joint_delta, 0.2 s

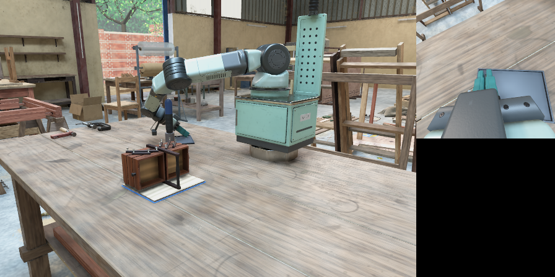R joints 32 95 -59 76 -146 -73 -64, 74 -466 21, -71 28 -64, 37 93 0, 6. Camera 1030 668 389, -68 -69 -26, -71 70 -1

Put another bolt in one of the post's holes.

R492491489516505498486497
